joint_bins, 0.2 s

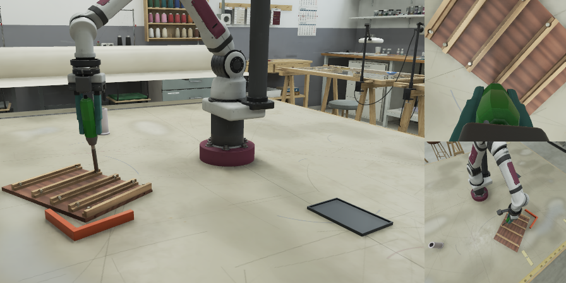R joints -6 30 98 -17 61 -75, 411 42 144, 0 -1 -100, 91 -42 1, 29. Camera 574 1058 379, -43 -87 -26, -90 44 0

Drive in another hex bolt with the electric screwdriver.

142 119 143 154 112 105 0
